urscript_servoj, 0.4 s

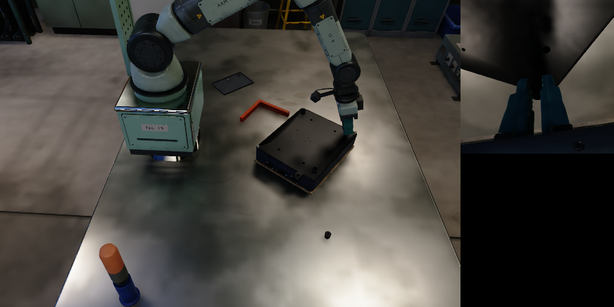R joints -4 54 -2 95 1 16 3, 571 0 91, 25 0 -97, 0 100 0, 14. Camera 266 -872 831, -5 70 -71, 100 7 -1
servoj([-0.0777, 0.9379, -0.0267, 1.6657, 0.0132, 0.2774, 0.0501])
rq_move(216)

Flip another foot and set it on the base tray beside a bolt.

servoj([-0.0774, 0.9520, -0.0264, 1.6553, 0.0133, 0.2736, 0.0501])
rq_move(223)
